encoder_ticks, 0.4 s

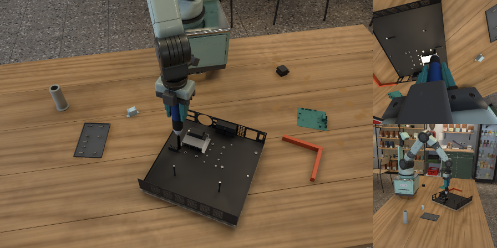R joints 30 34 25 113 -22 38 41, 433 -111 206, -1 0 -100, -53 -85 0, 32. Camera 1050 -164 892, -64 8 -76, 15 99 -2
2392,2435,2332,3334,1795,2478,2513,32

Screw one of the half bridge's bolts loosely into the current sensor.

2390,2438,2329,3335,1793,2474,2515,22
